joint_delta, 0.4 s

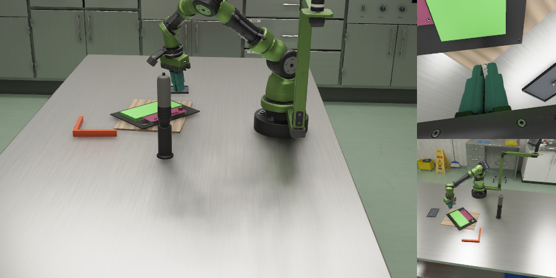R joints -25 49 -68 109 22 66 53, 340 -202 65, -12 -17 -98, 77 -63 1, 6. Camera 156 1829 712, 4 -92 -38, -100 -4 1

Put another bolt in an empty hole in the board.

R488383546621622453440499
